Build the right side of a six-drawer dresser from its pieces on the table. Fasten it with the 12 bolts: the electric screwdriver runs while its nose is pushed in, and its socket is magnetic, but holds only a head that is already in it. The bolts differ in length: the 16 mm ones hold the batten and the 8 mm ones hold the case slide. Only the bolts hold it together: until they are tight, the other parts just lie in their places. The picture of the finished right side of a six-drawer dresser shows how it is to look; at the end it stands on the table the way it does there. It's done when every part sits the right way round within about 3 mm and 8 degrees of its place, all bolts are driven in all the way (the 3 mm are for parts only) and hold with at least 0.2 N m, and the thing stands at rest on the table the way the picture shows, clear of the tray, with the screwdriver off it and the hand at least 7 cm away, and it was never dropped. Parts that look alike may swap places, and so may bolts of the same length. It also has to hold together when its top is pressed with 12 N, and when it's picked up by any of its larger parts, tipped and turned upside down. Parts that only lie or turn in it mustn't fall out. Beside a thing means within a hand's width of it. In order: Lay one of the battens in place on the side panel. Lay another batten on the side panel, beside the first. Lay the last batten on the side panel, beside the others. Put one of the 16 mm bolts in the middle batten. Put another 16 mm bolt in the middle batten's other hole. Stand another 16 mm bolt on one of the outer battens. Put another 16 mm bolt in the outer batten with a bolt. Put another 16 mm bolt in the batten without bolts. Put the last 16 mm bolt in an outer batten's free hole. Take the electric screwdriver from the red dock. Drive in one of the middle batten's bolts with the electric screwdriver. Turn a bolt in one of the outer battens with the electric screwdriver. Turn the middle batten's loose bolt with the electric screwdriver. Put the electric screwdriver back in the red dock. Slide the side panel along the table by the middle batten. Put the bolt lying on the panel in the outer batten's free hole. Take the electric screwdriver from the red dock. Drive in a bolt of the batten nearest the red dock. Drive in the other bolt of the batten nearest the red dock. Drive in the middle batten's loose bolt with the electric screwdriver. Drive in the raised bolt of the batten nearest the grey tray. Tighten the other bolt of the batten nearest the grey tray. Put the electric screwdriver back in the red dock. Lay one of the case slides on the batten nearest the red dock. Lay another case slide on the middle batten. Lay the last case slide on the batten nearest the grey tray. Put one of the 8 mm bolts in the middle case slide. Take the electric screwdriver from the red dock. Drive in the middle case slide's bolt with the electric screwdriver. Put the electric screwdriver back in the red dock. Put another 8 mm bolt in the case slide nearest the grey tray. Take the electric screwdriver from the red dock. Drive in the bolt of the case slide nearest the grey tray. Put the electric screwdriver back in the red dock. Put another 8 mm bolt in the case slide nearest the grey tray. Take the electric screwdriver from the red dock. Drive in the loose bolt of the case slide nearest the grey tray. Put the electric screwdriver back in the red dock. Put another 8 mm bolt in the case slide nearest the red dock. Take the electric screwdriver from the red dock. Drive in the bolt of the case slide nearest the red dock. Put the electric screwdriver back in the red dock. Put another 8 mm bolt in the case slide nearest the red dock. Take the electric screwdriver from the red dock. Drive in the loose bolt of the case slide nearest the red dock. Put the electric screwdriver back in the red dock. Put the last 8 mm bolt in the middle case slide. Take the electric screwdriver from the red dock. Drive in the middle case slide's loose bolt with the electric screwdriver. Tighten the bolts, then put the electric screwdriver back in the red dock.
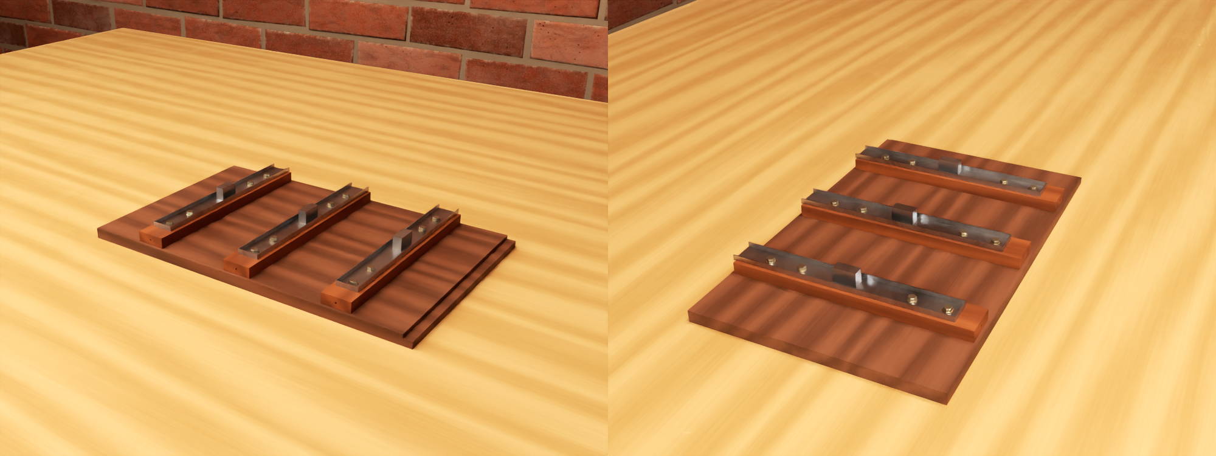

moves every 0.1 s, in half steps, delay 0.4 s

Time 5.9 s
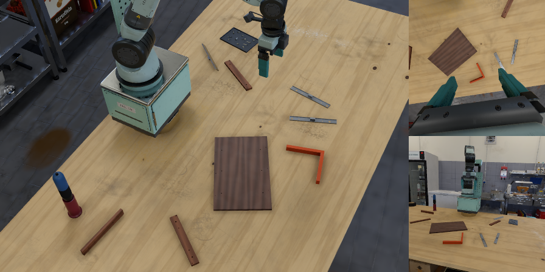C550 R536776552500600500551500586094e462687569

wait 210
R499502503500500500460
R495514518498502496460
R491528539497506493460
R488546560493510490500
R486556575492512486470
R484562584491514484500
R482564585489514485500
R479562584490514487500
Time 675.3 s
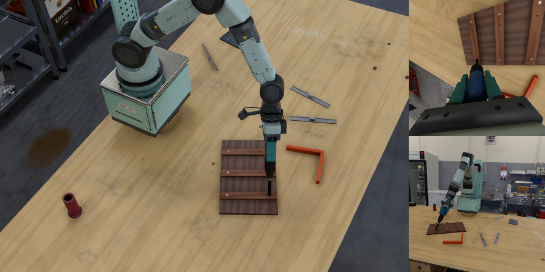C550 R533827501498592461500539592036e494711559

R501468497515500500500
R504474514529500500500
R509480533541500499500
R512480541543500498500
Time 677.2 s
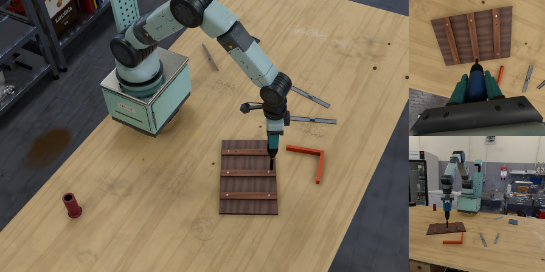C550 R535819510501600500501500600036e481707540

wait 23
R496500500
R489504501
R489506501
R491506500
R494506501
hold
hold
hold
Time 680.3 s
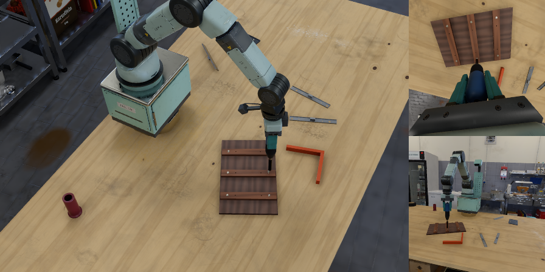C550 R534820510501600500501500600036e480707540

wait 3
R500502500
R500508500
R500510500
R500510500
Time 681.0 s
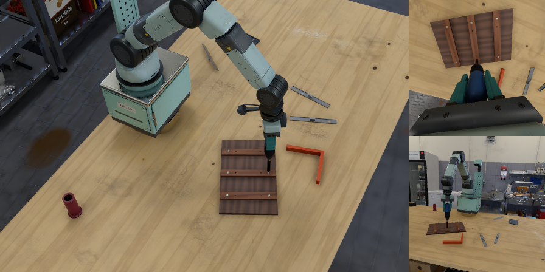C550 R533821510501600500501500600036e480707539

R500510500
hold
hold
hold
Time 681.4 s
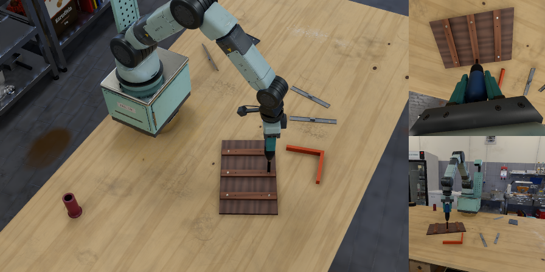C550 R533822510501600500501500600036e481708539

R498506501
R500506500
hold
R500506500
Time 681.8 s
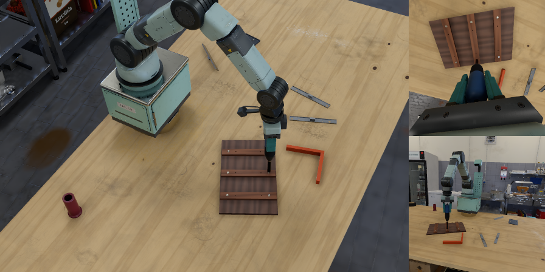C550 R533823510501600500500500600036e481708539

hold
R500508500
hold
hold
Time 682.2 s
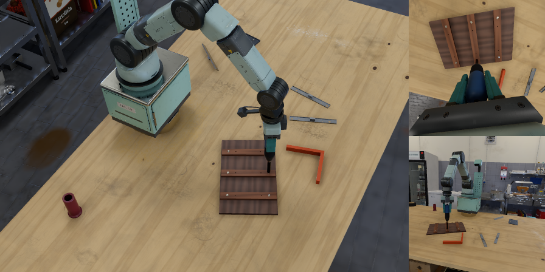C550 R533823510500600500500500600036e481708539

hold
hold
hold
hold
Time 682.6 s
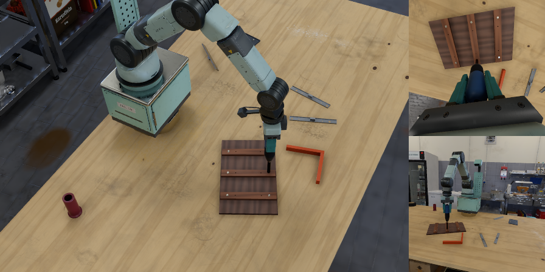C550 R533824510500600500500500600036e482708538

hold
hold
hold
hold
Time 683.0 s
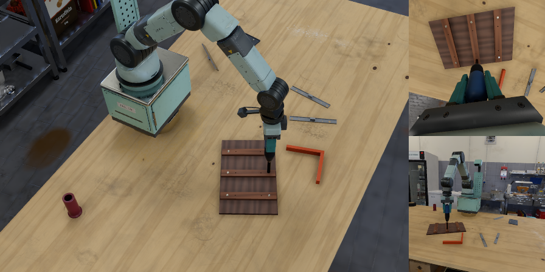C550 R533824510500600500500500600036e482708538

R500506500
R500508500
hold
hold
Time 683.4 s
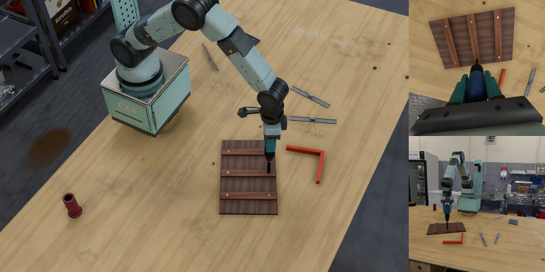C550 R533824510500600500500500600036e482708538

hold
hold
hold
R500508500
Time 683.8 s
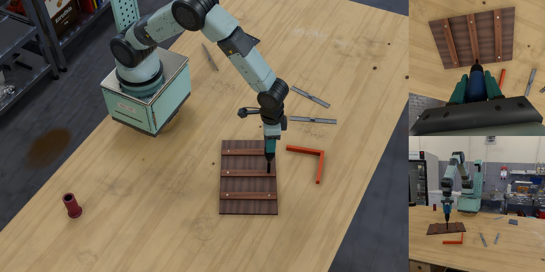C550 R533824510500600500500500600036e482709538

hold
hold
hold
hold
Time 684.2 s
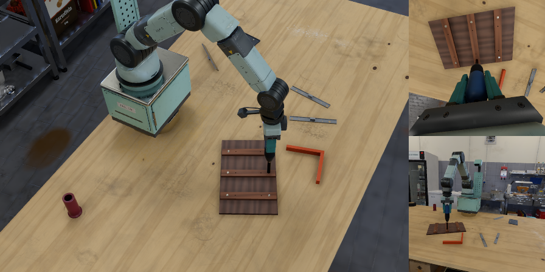C550 R533824510500600500500500600036e482709538

hold
hold
hold
R498508501
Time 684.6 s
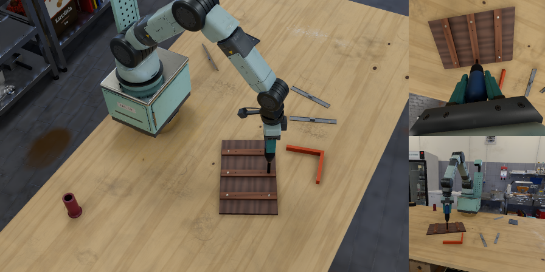C550 R533824510500600500500500600036e482709538

hold
hold
R500506500
hold
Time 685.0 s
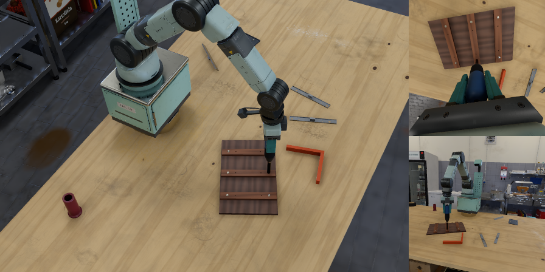C550 R533824510500600500500500600036e482709538

hold
hold
R500508500
hold
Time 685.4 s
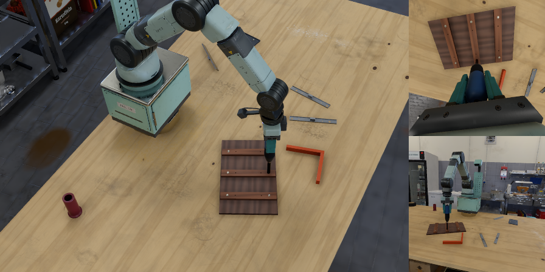C550 R533824510500600500500500600036e482709538

hold
hold
hold
hold
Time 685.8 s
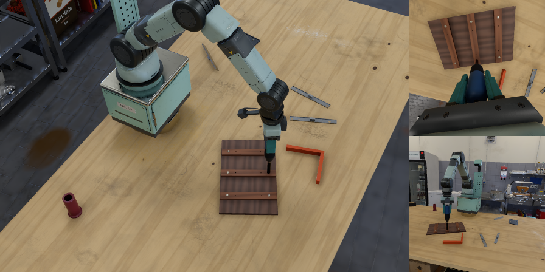C550 R533825510500600500500500600036e482709538

hold
R500508500
hold
hold
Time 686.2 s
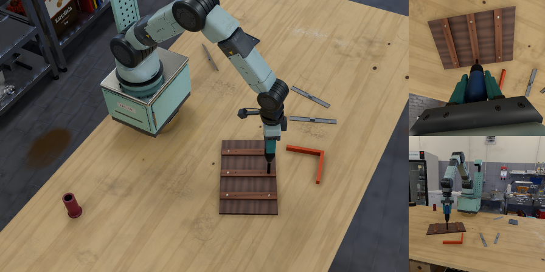C550 R533825510500600500500500600036e482709538

hold
hold
hold
R498508501
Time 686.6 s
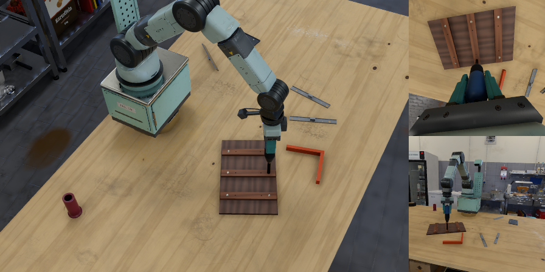C550 R533825510500600500500500600036e482709538

hold
hold
R500506500
hold
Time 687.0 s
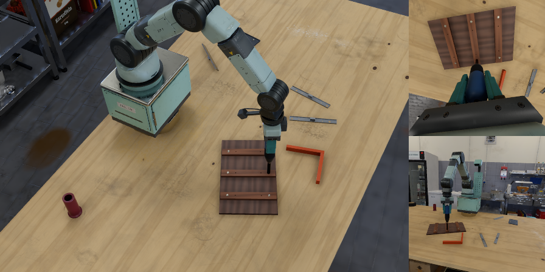C550 R533825510500600500500500600036e482709538

R500508500
hold
hold
hold
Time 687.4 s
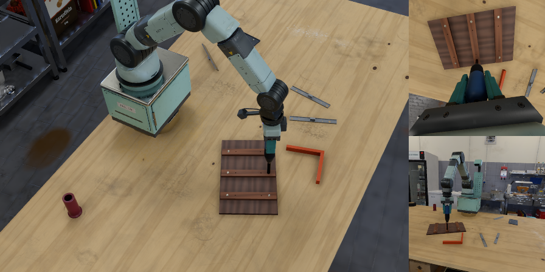C550 R533825510500600500500500600036e482709538

hold
hold
hold
hold
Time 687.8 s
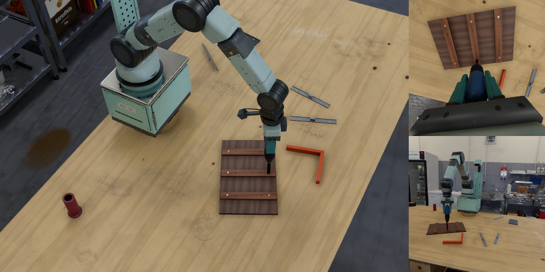C550 R533825510500600500500500600036e482709538

hold
hold
Re498504490
hold
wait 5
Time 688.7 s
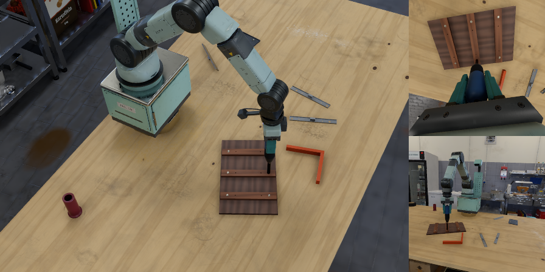C550 R533825510500600500500500600036e482709537

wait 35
R500504504497500499500
R500502509493500499500
R499502518487500500500
R501502526478500501500
R501506535471500500500
R500508538470500501500
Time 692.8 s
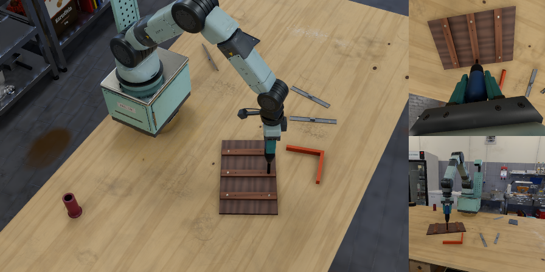C550 R533825510500600499500501600036e482709537

R500510538471500500500
R501512535474500501500
R501512530477500502500
R501510526480500500500
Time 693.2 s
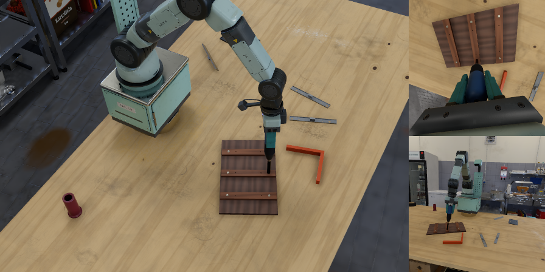C550 R534825516499599484500516599036e486706549

R499502518488500499500
R499492507
R499482498
R500472496503500501500
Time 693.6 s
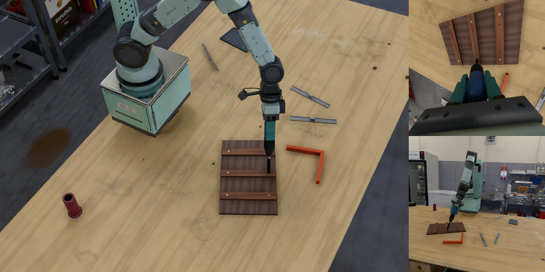C550 R534827523499593464500536593036e492707569

R500468496507498501500
R501466497515500500500
R504472514528500498500
R509478533539500500500
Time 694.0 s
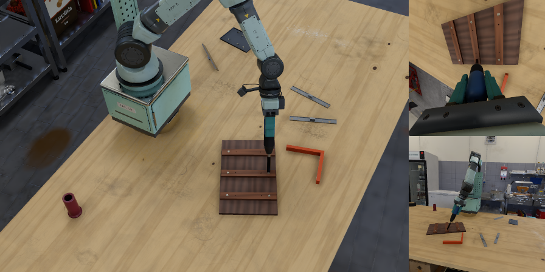C550 R534826525499592460501540592036e492707574

R512480541543500498500
R510484537541500499500
R508496527530500497500
R505508515515500500500
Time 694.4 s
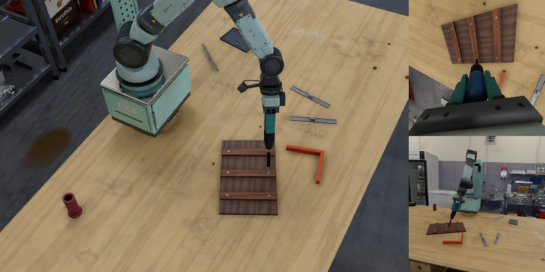C550 R534820525499596470500530596036e486702566

R502510508506500499500
hold
hold
R500498500
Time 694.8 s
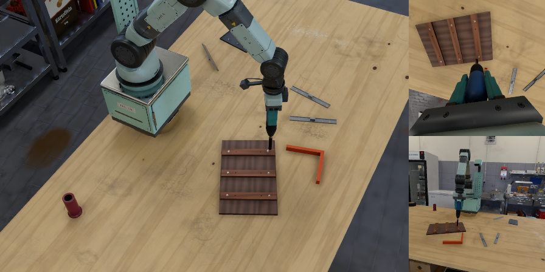C550 R536817532500600497500503600036e481701553

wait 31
R497500499
R493502499
R490506498
R492508497
R495508498
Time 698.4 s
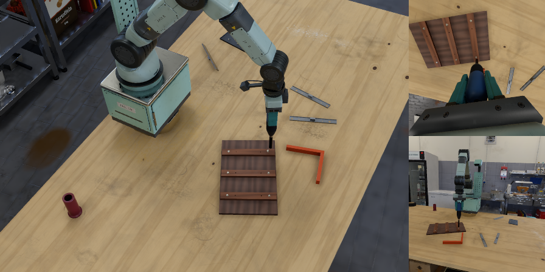C550 R536819533501600500500500600036e482702552

hold
hold
hold
hold
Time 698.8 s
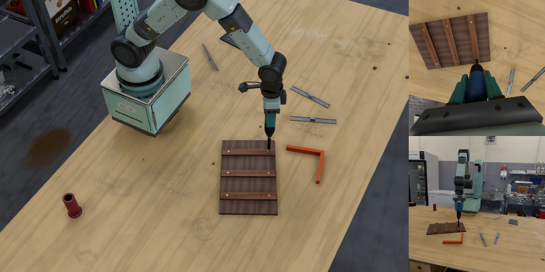C550 R535820533501600500500500600036e482702551

hold
R500500500
R500502500
R500506500
R500508500
R500508500
R500508500
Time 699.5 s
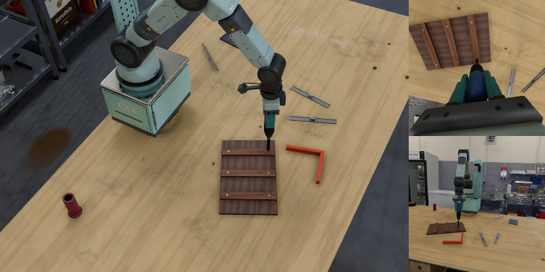C550 R535821533501600500500500600036e482702551

R498508501
hold
R500506500
hold
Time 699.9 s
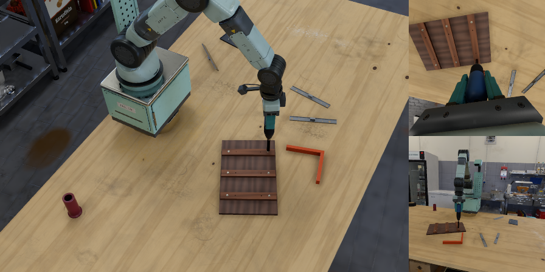C550 R535822533501600500500500600036e482703551

R500506500
hold
R498508501
R500506500
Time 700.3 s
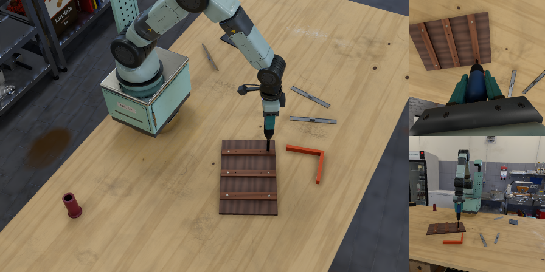C550 R534823533500600500500500600036e483703551

R500506500
R500506500
hold
hold
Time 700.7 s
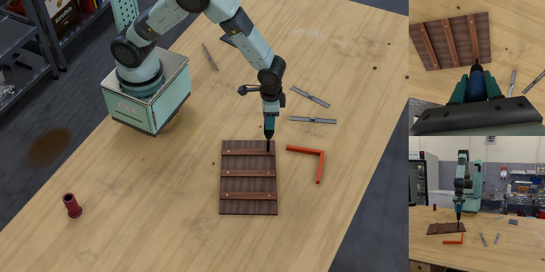C550 R534823533500600500500500600036e483703551

hold
hold
hold
hold
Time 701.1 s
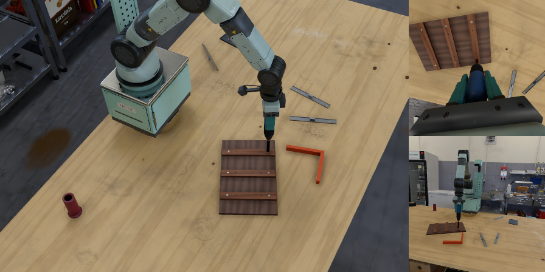C550 R534823533500600500500500600036e483704551

hold
R500506500
hold
R500508500
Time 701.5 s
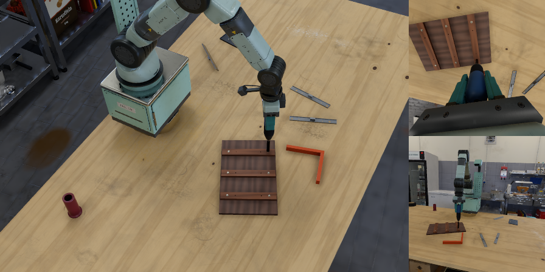C550 R534823533500600500500500600036e483704551

hold
hold
hold
hold
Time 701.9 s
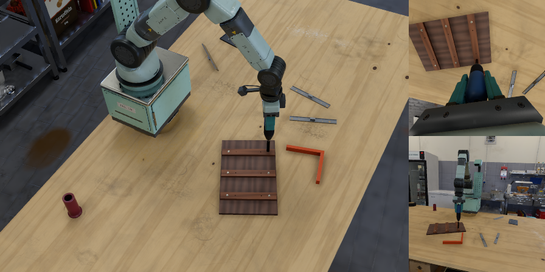C550 R534823533500600500500500600036e483704550

R500506500
hold
hold
R500508500
